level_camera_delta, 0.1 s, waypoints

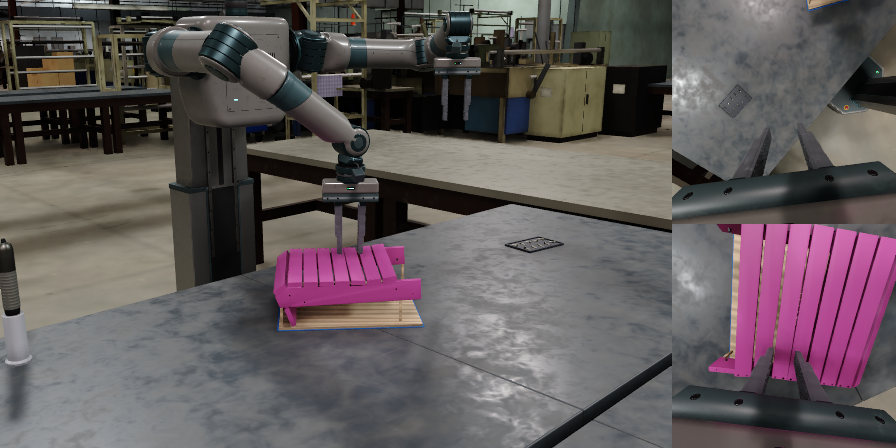R 28 469 1624, -1 100 3, -100 -1 -5, 38. L 346 204 2079, 0 100 0, -100 0 5, 48. Base. Camera 582, 0 24 97, 100 1 0

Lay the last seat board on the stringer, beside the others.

R504500500500500498499 L500500500499500501500 B500500500
